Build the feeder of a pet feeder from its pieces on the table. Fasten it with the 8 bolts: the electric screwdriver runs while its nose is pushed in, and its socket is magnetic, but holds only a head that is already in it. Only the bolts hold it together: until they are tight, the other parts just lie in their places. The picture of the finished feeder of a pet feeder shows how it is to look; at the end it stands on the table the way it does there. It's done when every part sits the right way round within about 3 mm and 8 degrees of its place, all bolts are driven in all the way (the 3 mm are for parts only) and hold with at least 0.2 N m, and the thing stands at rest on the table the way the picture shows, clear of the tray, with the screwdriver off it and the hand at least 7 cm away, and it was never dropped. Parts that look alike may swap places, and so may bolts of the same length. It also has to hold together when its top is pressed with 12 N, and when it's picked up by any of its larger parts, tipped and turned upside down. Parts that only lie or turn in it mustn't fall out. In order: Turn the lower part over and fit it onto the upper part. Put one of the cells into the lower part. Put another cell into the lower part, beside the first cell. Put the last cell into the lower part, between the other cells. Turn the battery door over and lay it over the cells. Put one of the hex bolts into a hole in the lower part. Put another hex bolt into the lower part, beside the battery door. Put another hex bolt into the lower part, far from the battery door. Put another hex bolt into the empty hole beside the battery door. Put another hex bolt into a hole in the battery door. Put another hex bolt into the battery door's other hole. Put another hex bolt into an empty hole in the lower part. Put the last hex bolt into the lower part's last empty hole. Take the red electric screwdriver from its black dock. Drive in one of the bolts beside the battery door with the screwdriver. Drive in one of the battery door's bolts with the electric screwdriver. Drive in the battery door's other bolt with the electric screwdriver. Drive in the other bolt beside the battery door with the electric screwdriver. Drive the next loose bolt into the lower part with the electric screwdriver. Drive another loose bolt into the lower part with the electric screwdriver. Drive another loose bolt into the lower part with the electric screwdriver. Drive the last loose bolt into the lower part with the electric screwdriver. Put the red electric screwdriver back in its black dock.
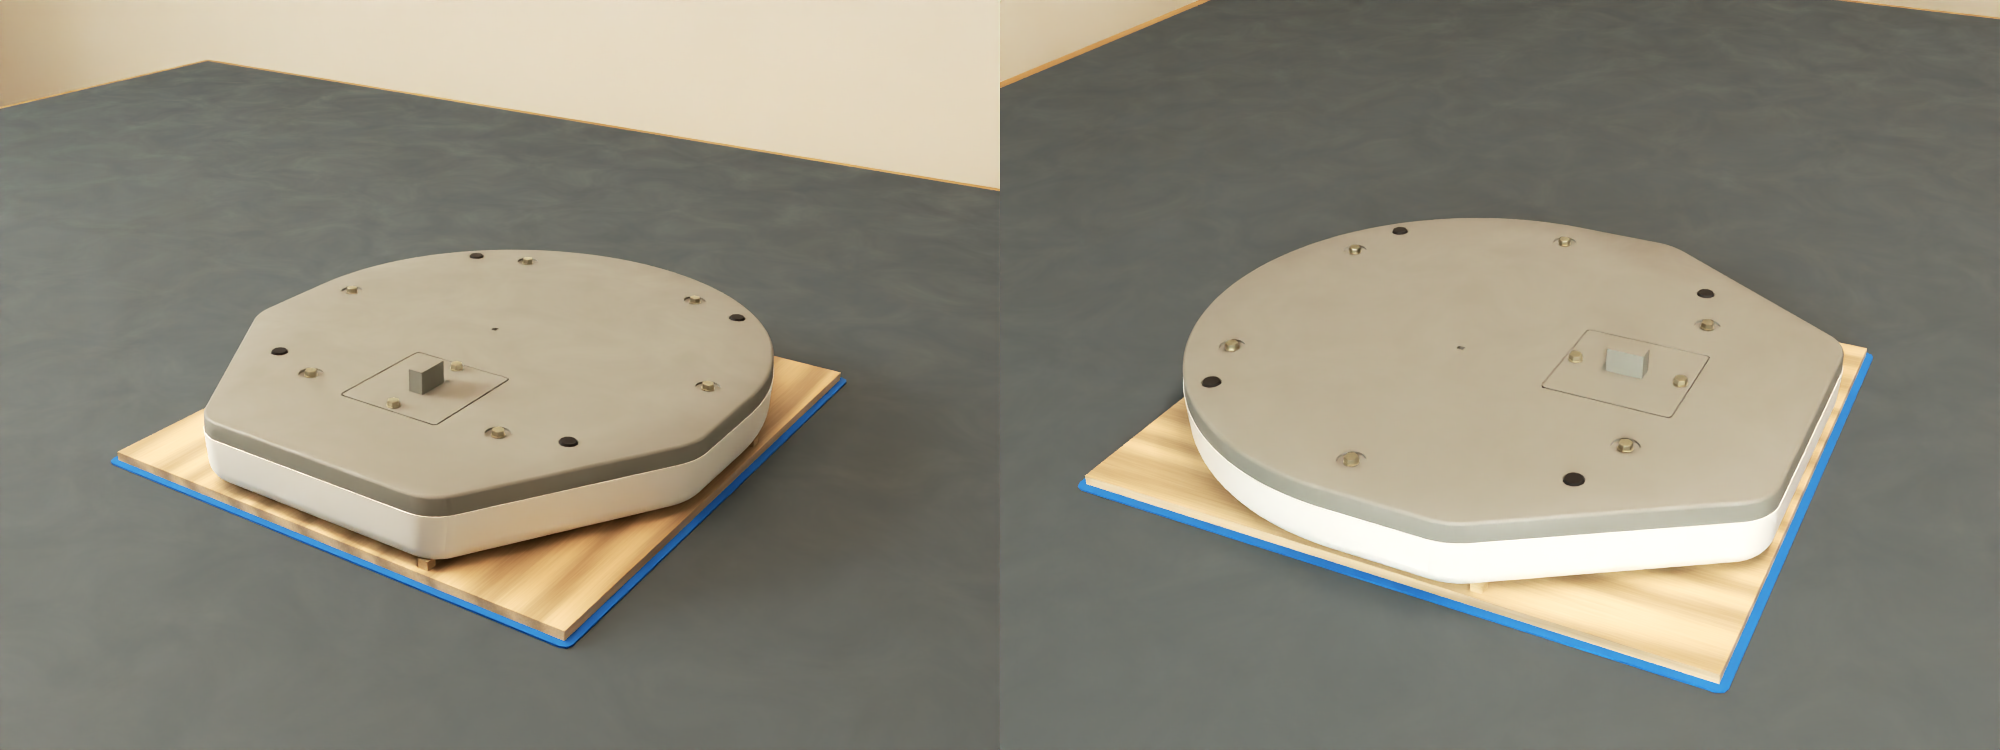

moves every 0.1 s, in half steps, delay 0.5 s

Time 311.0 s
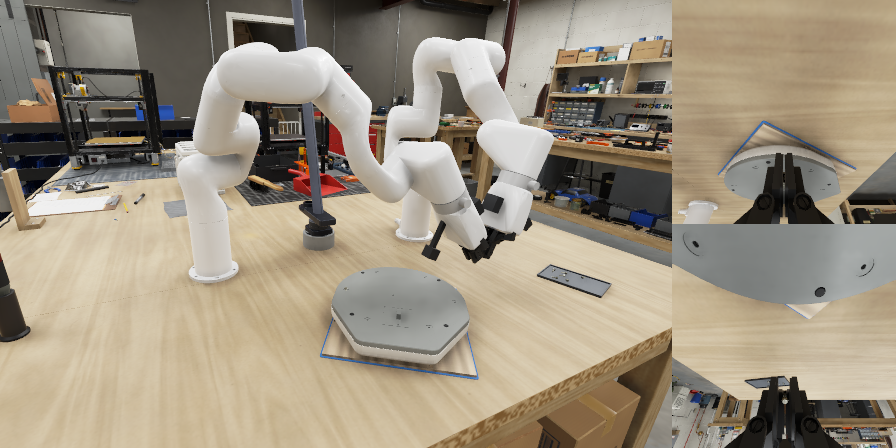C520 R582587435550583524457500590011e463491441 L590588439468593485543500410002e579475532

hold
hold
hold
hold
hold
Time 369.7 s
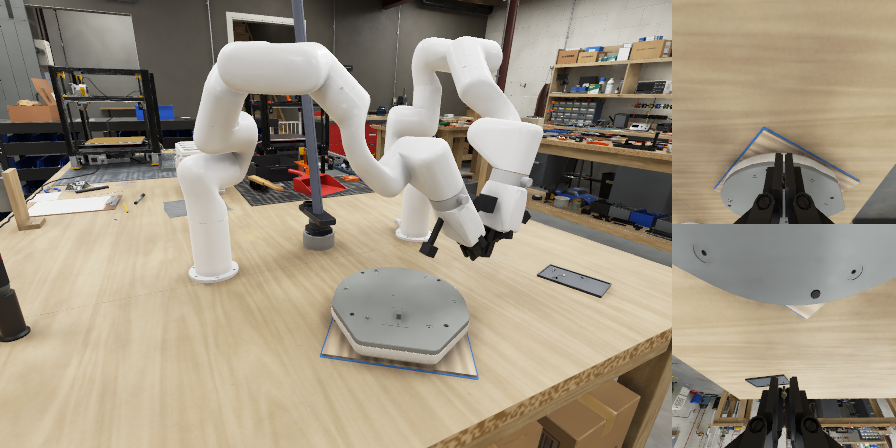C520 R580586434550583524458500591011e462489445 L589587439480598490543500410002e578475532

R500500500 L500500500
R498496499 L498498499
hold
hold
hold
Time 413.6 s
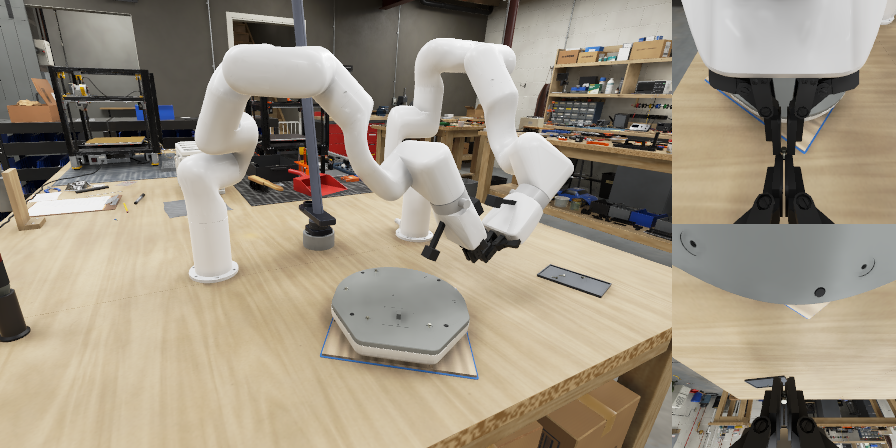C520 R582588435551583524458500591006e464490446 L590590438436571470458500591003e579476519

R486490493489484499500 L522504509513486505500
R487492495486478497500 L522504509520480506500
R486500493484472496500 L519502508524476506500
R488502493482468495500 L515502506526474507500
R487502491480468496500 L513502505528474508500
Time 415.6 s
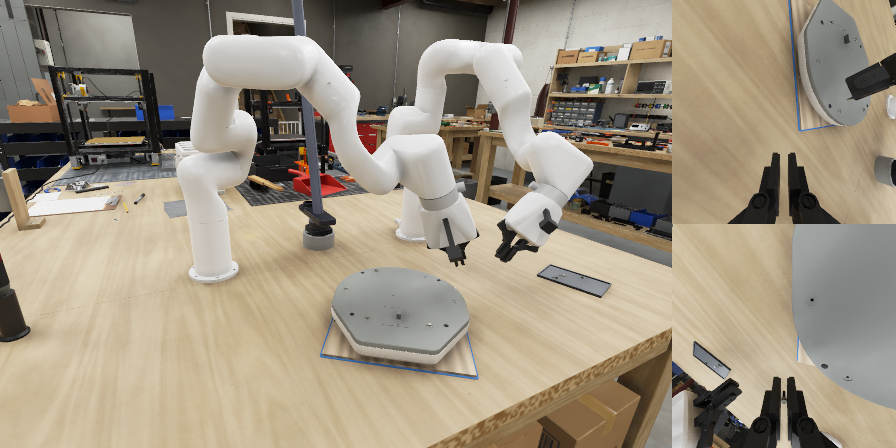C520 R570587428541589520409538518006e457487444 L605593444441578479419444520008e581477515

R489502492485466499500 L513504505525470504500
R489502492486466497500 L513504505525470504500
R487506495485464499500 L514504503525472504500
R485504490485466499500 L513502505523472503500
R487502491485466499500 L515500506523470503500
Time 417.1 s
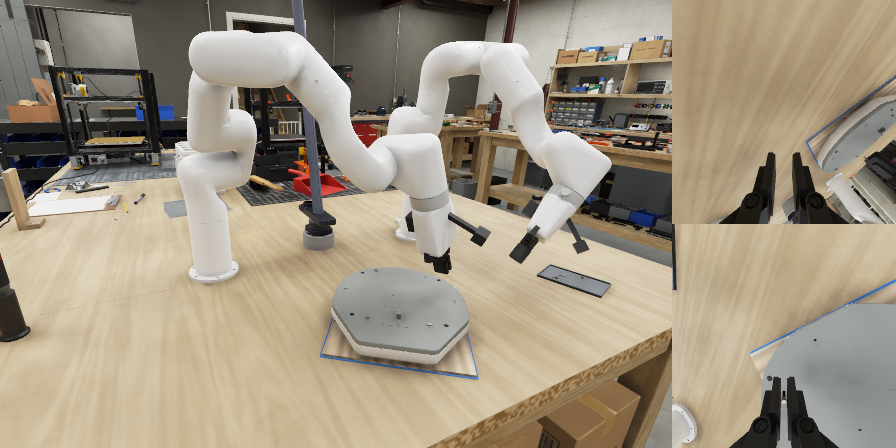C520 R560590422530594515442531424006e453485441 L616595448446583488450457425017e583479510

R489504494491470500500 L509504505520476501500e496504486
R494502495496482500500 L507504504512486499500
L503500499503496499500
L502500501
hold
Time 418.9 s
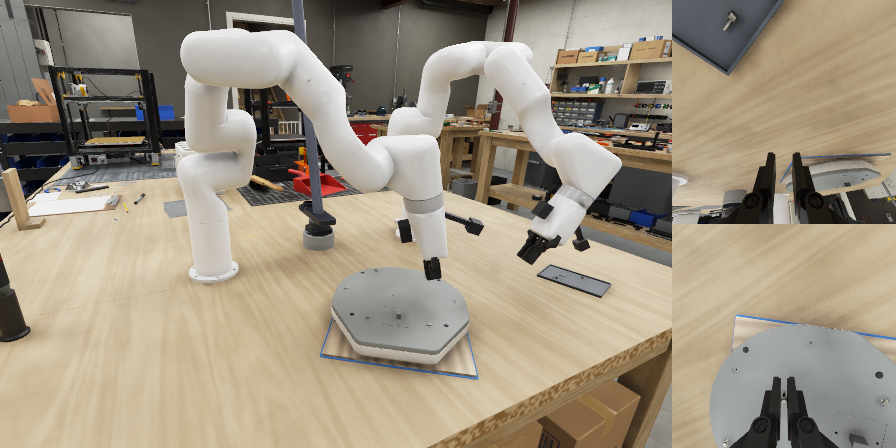C520 R554591418524596512499513401006e450485439 L623596451449586494498492400017e583481505

R488502493490464502500 L513498505522468498500
R488502493493464501500 L512498507521468500500
R486502493493462501500 L512498504521470500500
R485504490492464503500 L513500505522470498500
R487504495492464503500 L514500503522470498500
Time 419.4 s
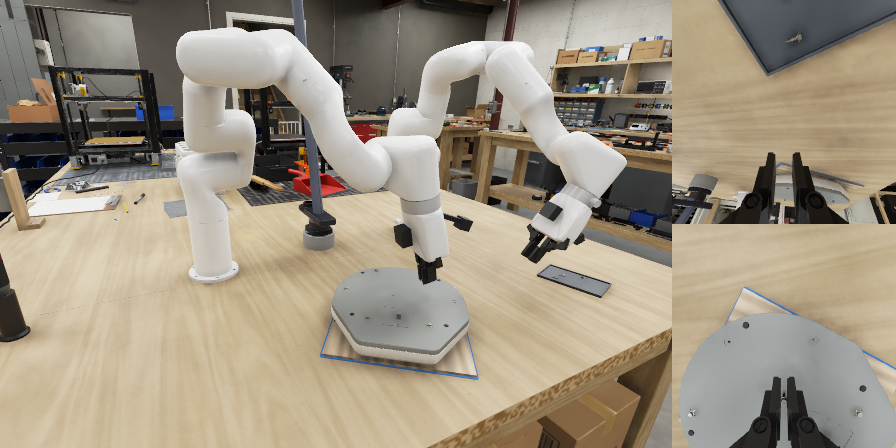C520 R550592416520597510532503405006e449485438 L627596452451587497527511404017e583482503

R487502491493464501500 L514498503520468497500e495508484
R487502491493462501500 L515498506520468497500
R489502494493462501500 L515500506520468497500
R488504493492464503500 L516500504520468497500
R485506490494464503500 L515500506522468498500
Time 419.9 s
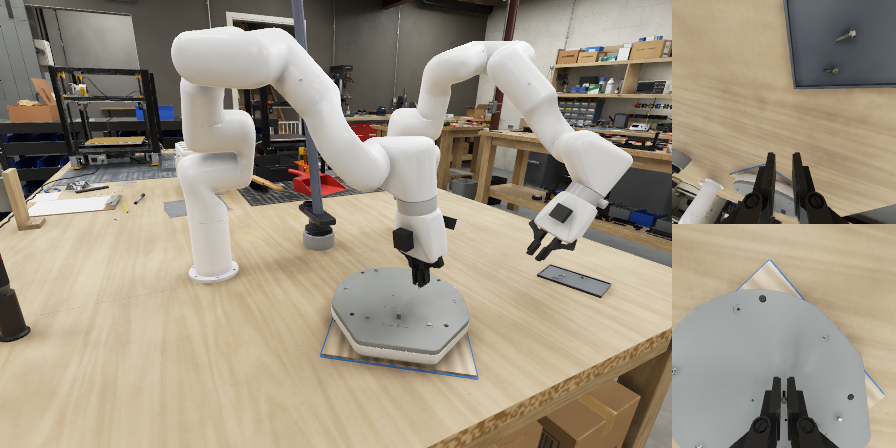C520 R547593415516598509562497422006e448485437 L630595454453588500553528420017e583483501

R489504492495462502500 L512500507522468498500
R489504492495462502500 L513498505521468495500
R488502493495462502500 L513498505519470494500
R486504493494464503500 L515500506519470494500
R487502491494462503500 L515502506521468495500
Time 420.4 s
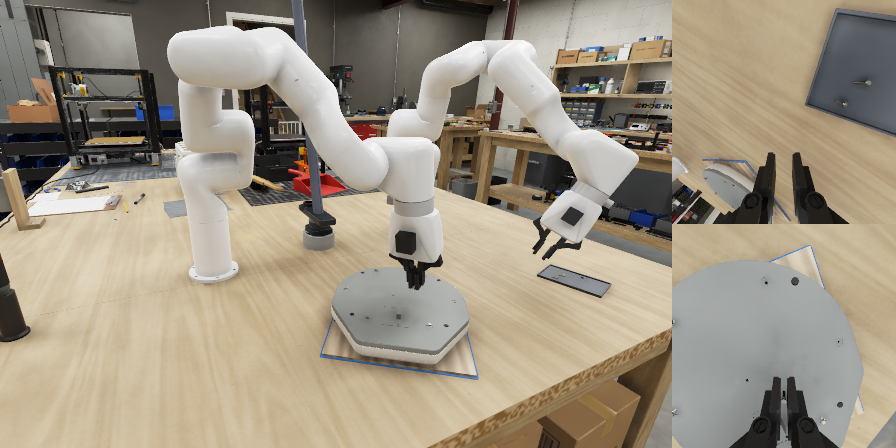C520 R544593412512599506585493447006e446485436 L634595455455589503574539445017e582485497

R488502496496462503500 L514500503520468497500
R488504493496462503500 L513500505519466494500
R488506493495462504500 L514502507519466494500
R487504495495462504500 L513502505519468494500
R487502491498464504500 L515500506519468494500
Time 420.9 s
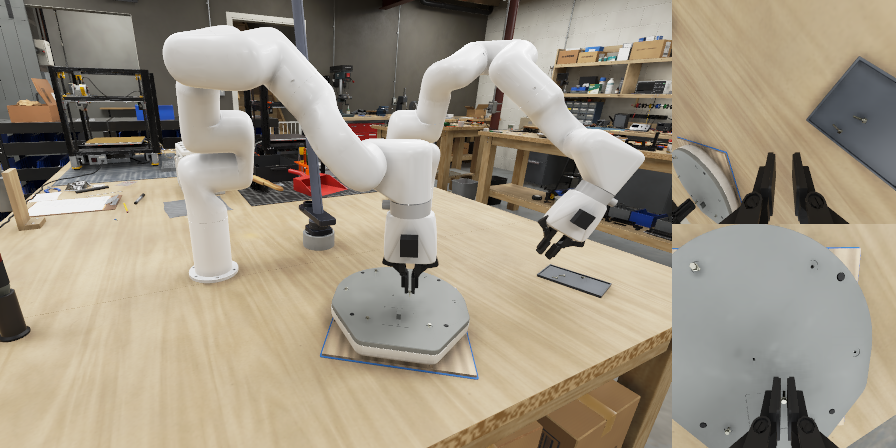C520 R540594410508600504598493479006e445485434 L638595456457590506587543476017e581487494

R487502491498464504500 L512502504519470494500
R488502493496462503500 L515502506519468494500
R487502491495464504500 L513504505517468493500
R489502494498466504500 L515506506517466493500e495516479
R492500494498470504500 L513510505518466491500
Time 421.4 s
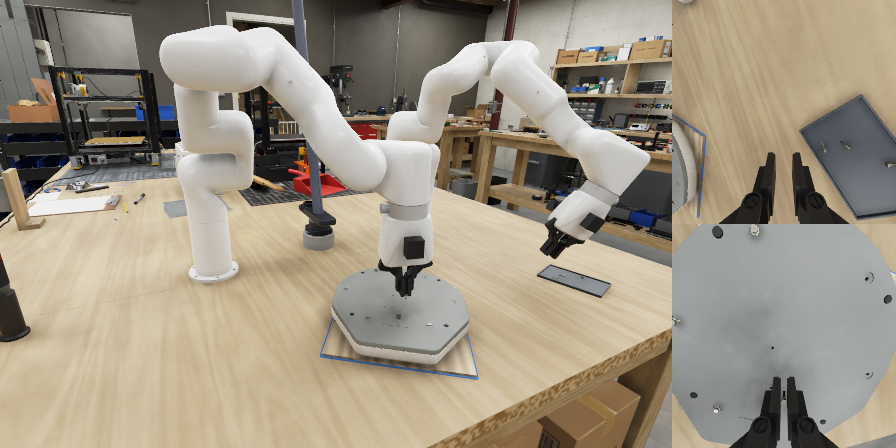C520 R537595409504600503599495515006e444485433 L641595458459591510591540511017e581489490

R492502494499480502500 L512512504518468491500
R496502498499488502500 L515512506518468491500
L516516508517468493500
R500500500500498500500 L516516504517468493500
L513514505516468490500
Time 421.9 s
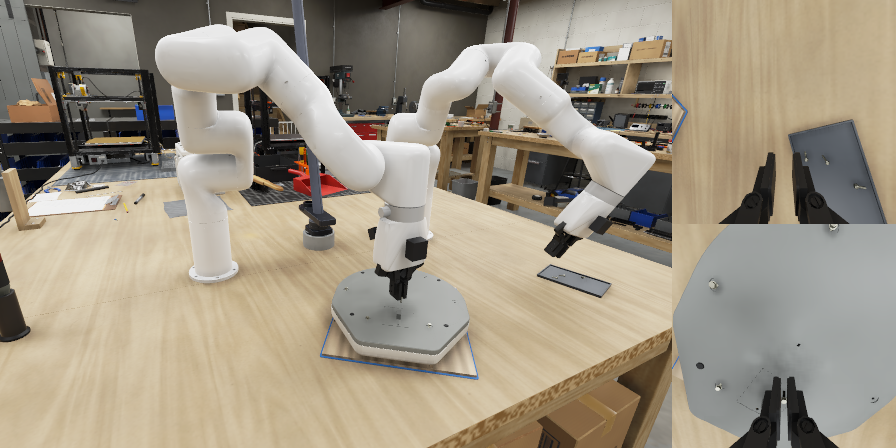C520 R534596407501600501589499546006e443485432 L645596459461591513585530543017e580493486

L513516505516468490500
L513514505515470492500
L510510503514474494500
L505506503509482496500
L504504505506490497500
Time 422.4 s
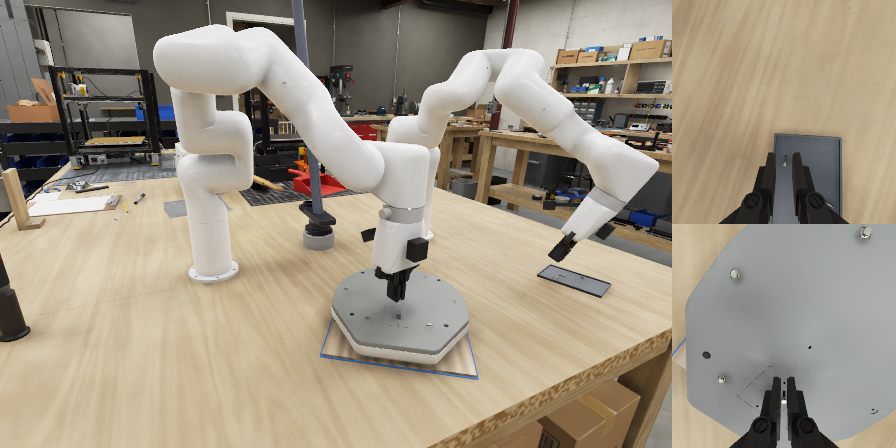C520 R533596406500600500583500555006e443485431 L649599460463591517569515570017e580498480

hold
L501500498500500500500
hold
hold
hold
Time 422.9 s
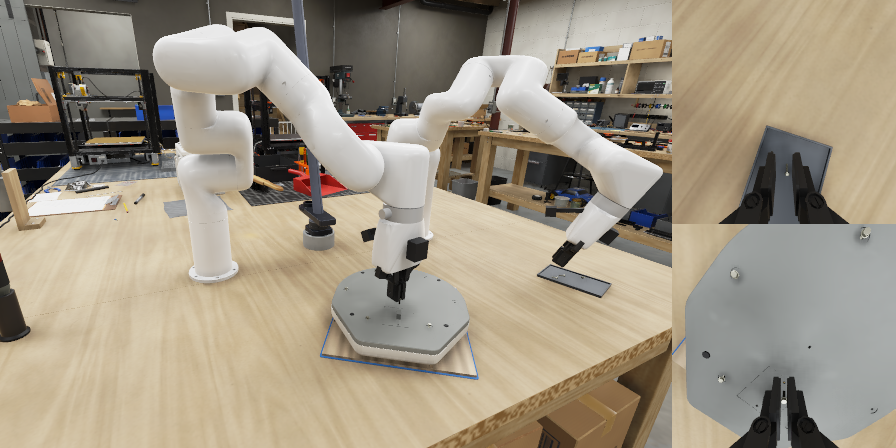C520 R533596406500600500583500555006e443485431 L651602461464591520550501586017e580502476

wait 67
R500502500 L500502500500500500492
R499504502 L500508500
R499510502 L500516500
R499512502 L499522502
R499514502 L501526503
R499510502 L502526501
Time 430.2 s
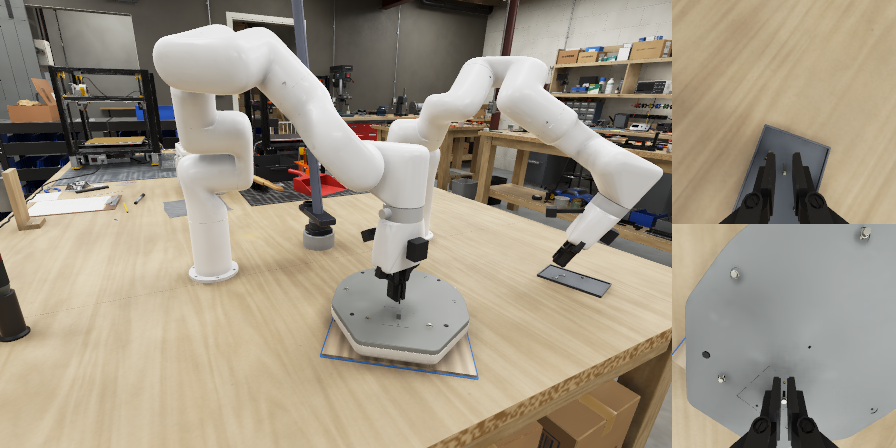C520 R533596406500600500583500555006e443485431 L652602461465591520549500587017e580503476

R499506502 L500522500
R501502498 L501512498
L500506500
R501500498 L500504500
L500504500
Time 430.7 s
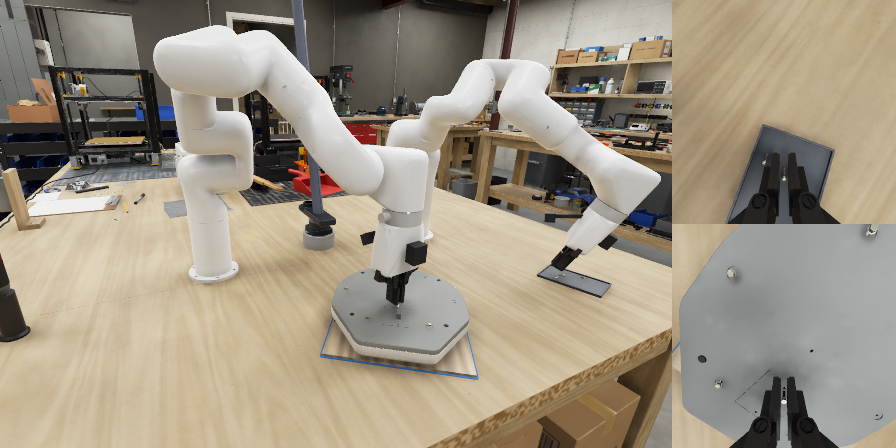C520 R533598406500600500583500555006e443486430 L652607461465591520549500587008e581505475

R503500499 L500506500
hold
R500500500 L500504500
hold
hold
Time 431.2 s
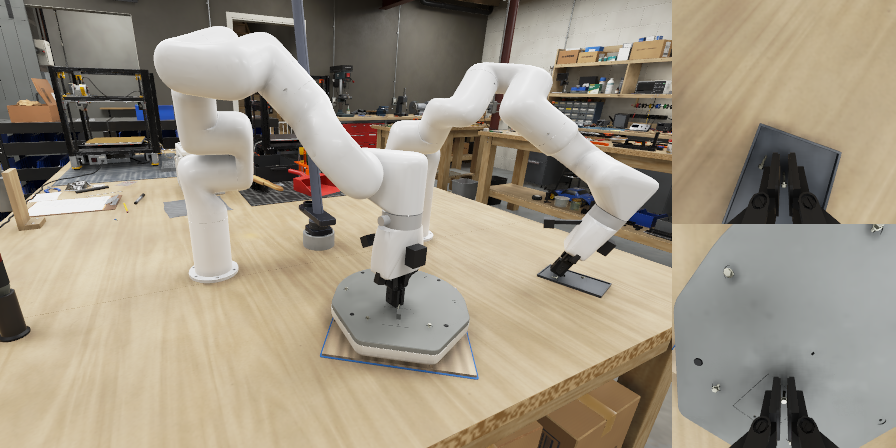C520 R533599406500600500583500555006e443486430 L652610461465591520549500587008e582506474

R500502500 L501504498500500500495
hold
hold
R502500501
L498500499
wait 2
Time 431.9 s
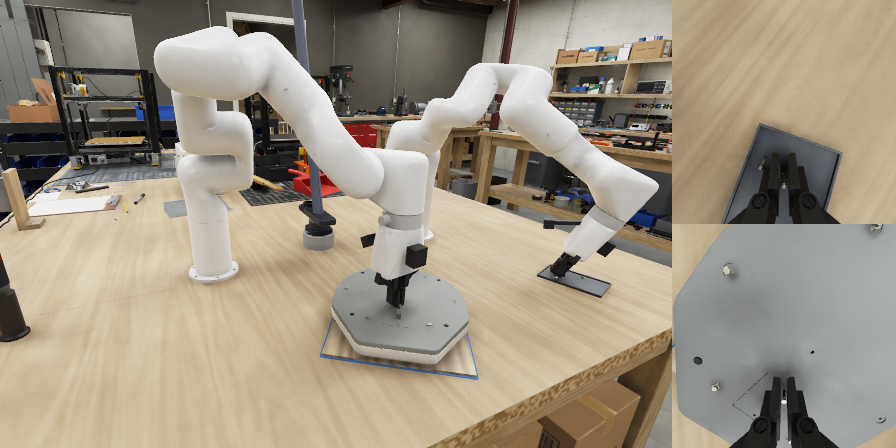C520 R533599406500600500583500555006e444486429 L652610461464591520549500587008e582506474

L500504500
R498502499
hold
hold
hold
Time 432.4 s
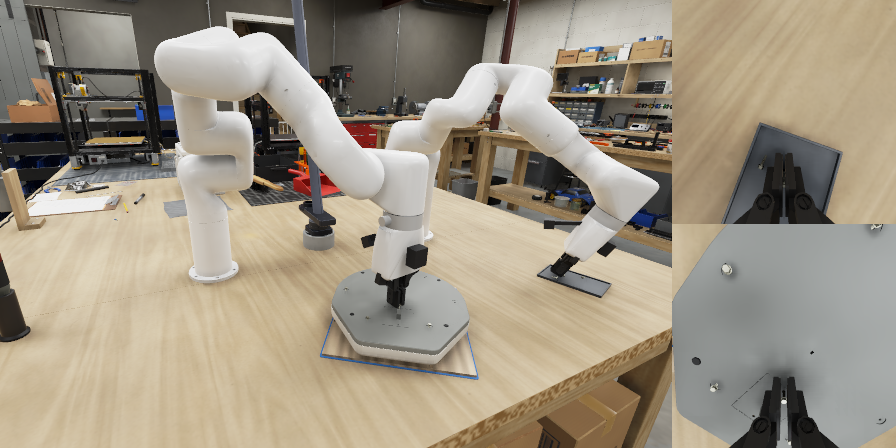C520 R533600406500600500583500555006e444487429 L652610461465591520549500587002e582506473

hold
R500502500
hold
hold
hold
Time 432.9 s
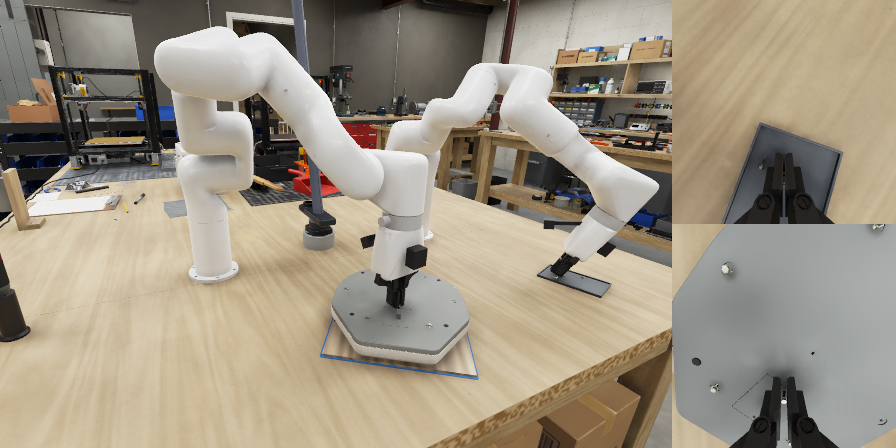C520 R533600406500600500583500555006e444487429 L652610461465591520549500587002e582506474

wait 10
L500500500
R499502502 L500492500
R499504502 L496480500
R499506502 L493466496497506501500
R500506500 L485460494492514503500
R500506500 L478460491489520503500e478470520
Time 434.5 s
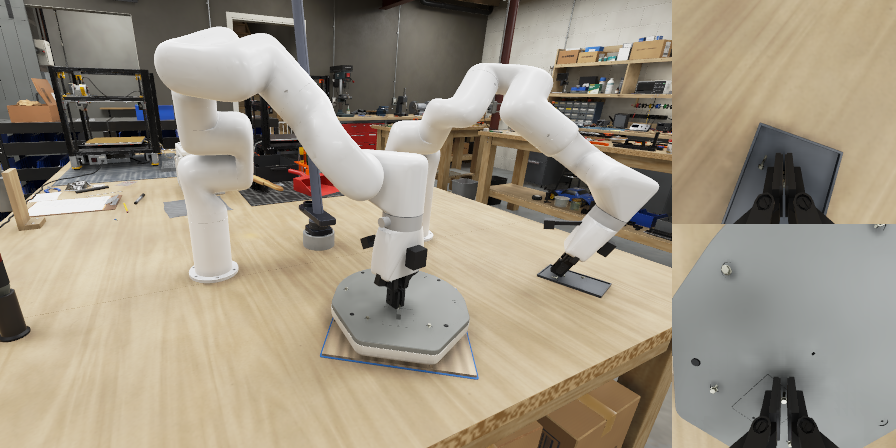C520 R533600406500600500583500555006e444487429 L652610461465591520549500587002e582506473

R500504500500500500505 L470464489486526506500
R500504500 L466468487483532507500
L465472489481532506500
R501496498 L464478488481532506500
R501488498 L464484486482534504500
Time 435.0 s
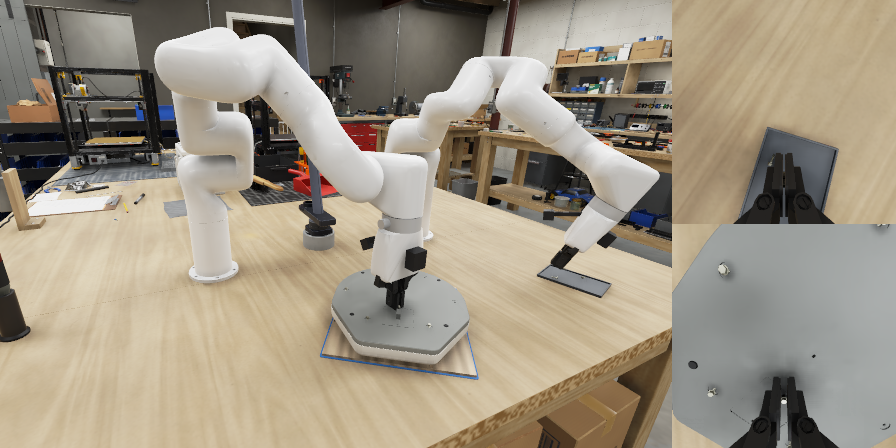C520 R533601406500600500583500555006e444487429 L650603460465592518554504584002e580502476

R501476498500502500500 L466492487482532504500
R503470499500508500500 L461498484482534504500
R505472503501518498500 L463498489482532504500
R510478507502526496500 L464498488481534501500
R510486507504532497500 L463500489481534501500
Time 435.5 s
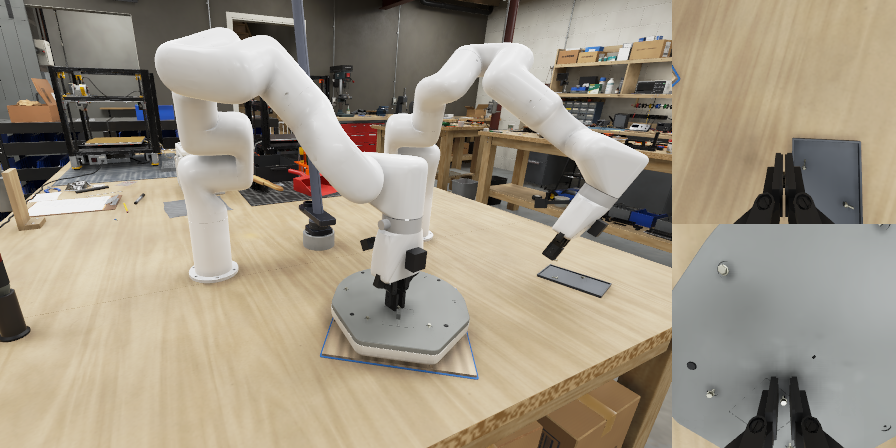C520 R533601406500600501583500555011e444487429 L641596457465593514575519564002e574493484

R512494507504536497500 L462500487481534501500
R511496506502538496500 L465500489481532501500
R511496508502538496500 L464498488481532501500
R511496508504538497500 L462498487481534501500
R512496507505538496500 L463496485481534501500
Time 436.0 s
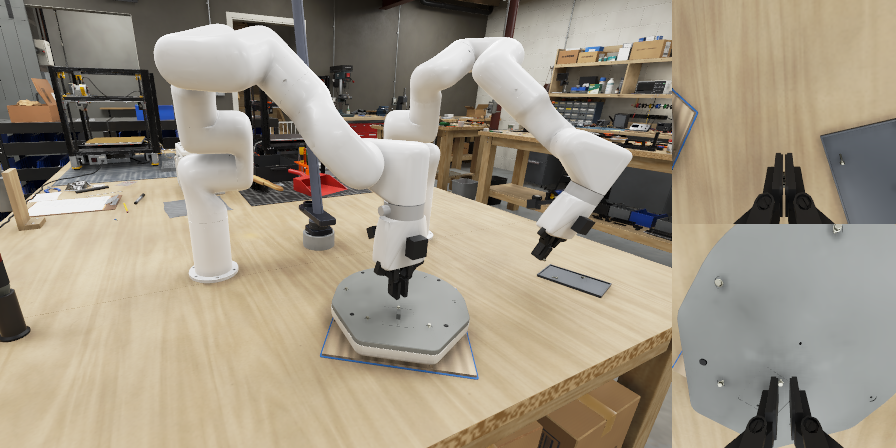C520 R534595407501600501590498543011e443485432 L631595454466594509589530534002e572487493

R512494507505538496500 L462496487482534500500
R511494508504538497500 L463494485482534500500
R511496508504536497500 L464494488482532500500
R512496507505536496500 L464494488482532500500
R512496507506538497500 L464492488480532499500
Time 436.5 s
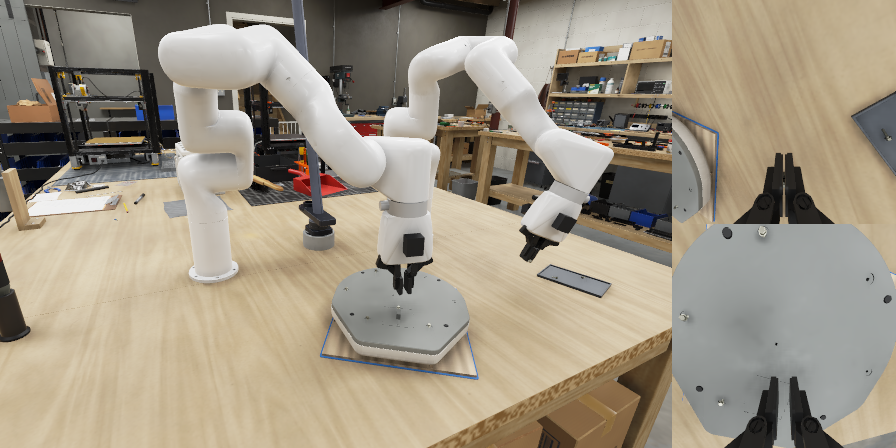C520 R537594409504600503599495510011e444484434 L622595451466594503594534500002e571481503

R511496508505538498500 L461490484480534499500
R512494507505538498500 L463490485481534497500
R512496507506536497500 L463492485483534498500
R512496507506536497500 L464490488483532498500
R510496507507538499500 L464490488481532497500
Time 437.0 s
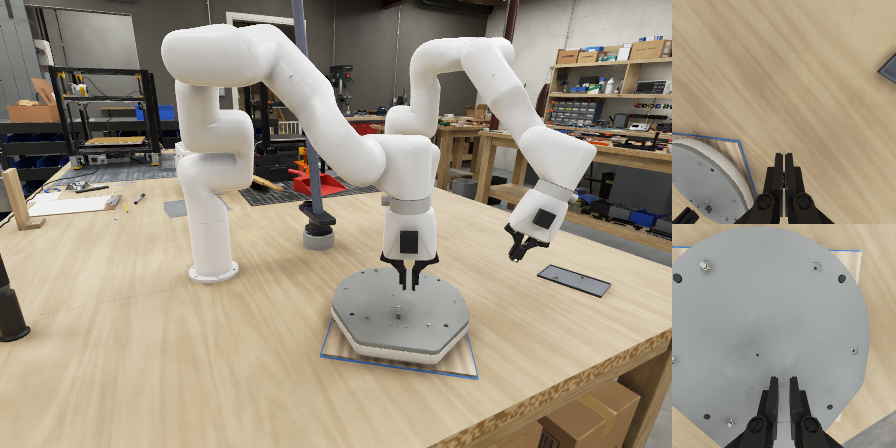C520 R540592411509599505597492475011e444484435 L612594447467594498589531466002e574477514

R511494508507538499500 L465490489481532497500
R514494507508536497500 L464490488482534495500e524500533
R512496504508536497500 L464490486482534495500
R511496506507538499500 L465492489482532495500
R511496508507536499500 L467492490484530496500
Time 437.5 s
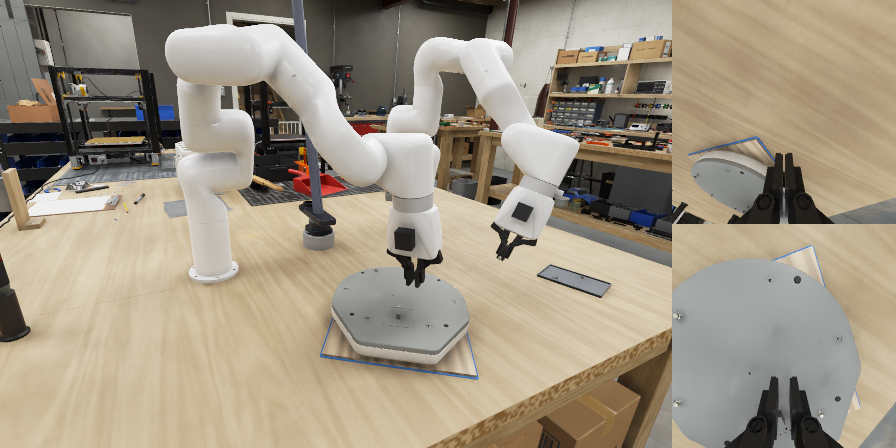C520 R543591412513599507582493443011e445484437 L602591443467594492574521437002e579475524

R514494507508536497500 L475492491486524497500
R513496505507536499500 L480494492492516498500
R513494509509536500500 L489498494496508500500
R511494508510538498500 L495498497498504499500
R510494507510538498500 L500500500
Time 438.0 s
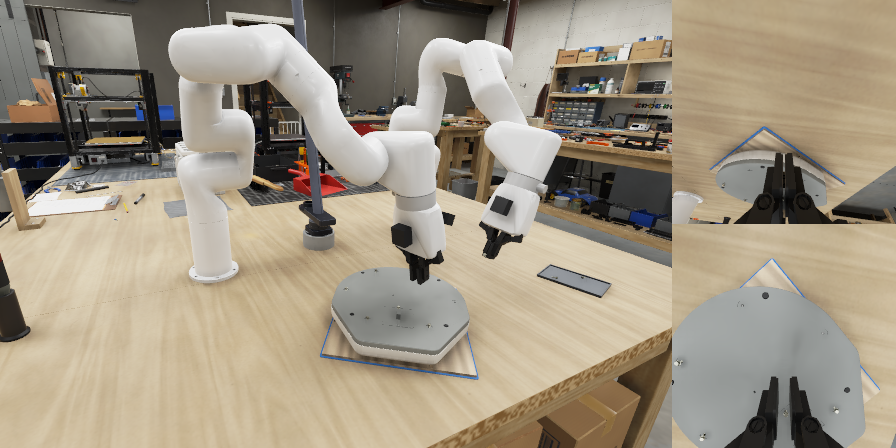C520 R546590414516598509558498419011e446484438 L593589440468594487552506415002e584476532

R510496507509536500500
R509496505509528500500
R504498500504516500500
R502500501
R499502502500500500500
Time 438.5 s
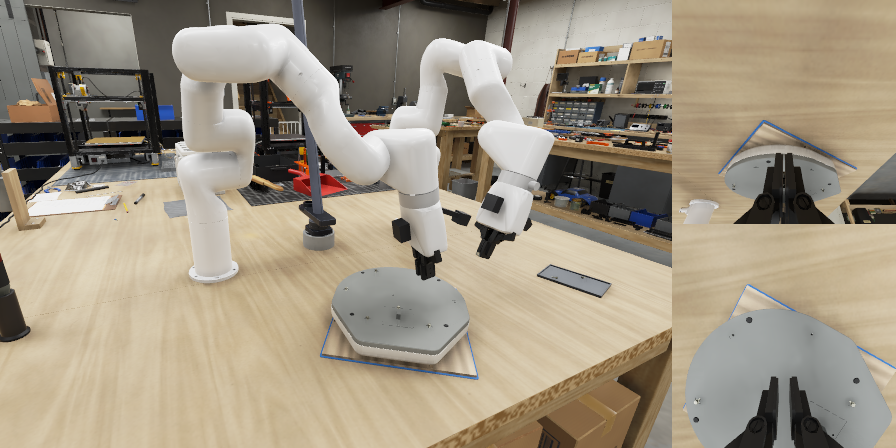C520 R550589416520597510527505404011e447483439 L589588439468593485542500409002e585476534

R500500500
hold
hold
hold
R502500501500504500500
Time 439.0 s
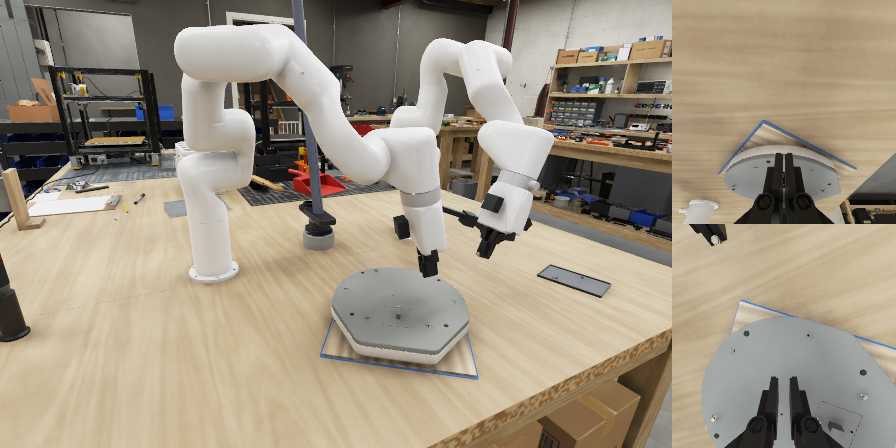C520 R551588417522597511511509401011e448483440 L589588439468593485543500410002e585476534

R505498503504518500500
R508496506509530500500
R511494506512536499500
R511494508512538499500
R511496508511538501500
R511496508511536501500
R511496506512536499500
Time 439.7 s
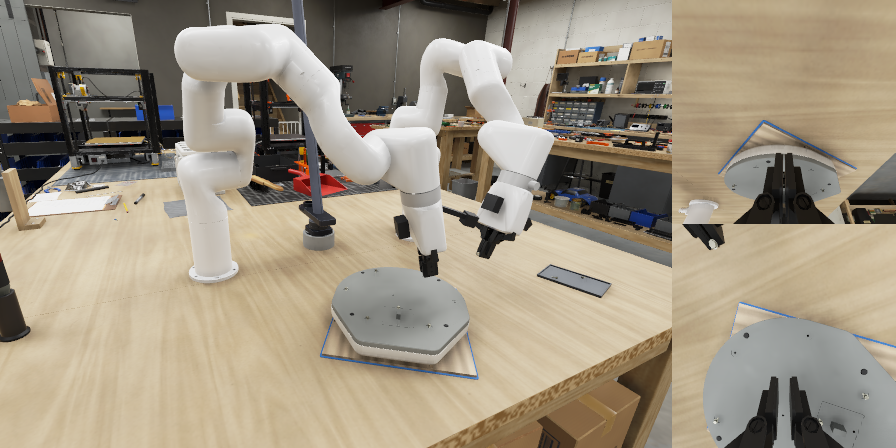C520 R551588417523597512506510401011e448483440 L589588439468593485543500410002e585476534

R511496506513536500500
R512496507513536500500
R512496507512534502500
R511496508512534502500
R511496508513536500500
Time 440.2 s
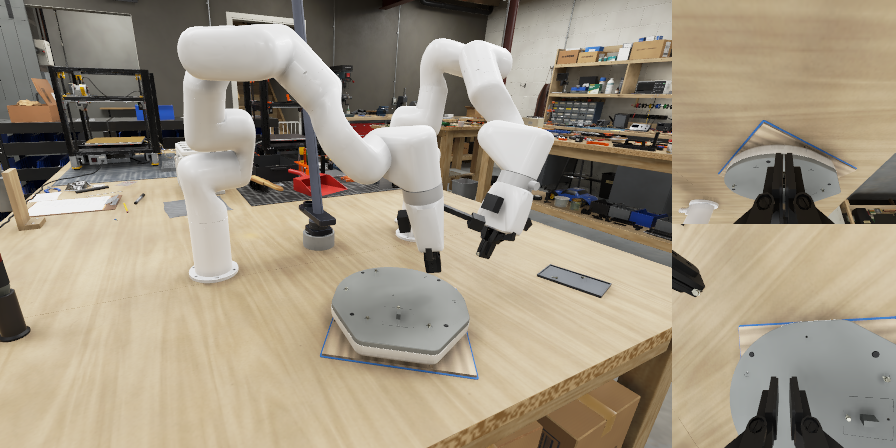C520 R554587419526596513473520406011e449483441 L589588439468593485543500410002e585476534

R511494508513536500500
R512494511512534502500
R512494507512534502500
R512496504515536501500
R512496507515534501500
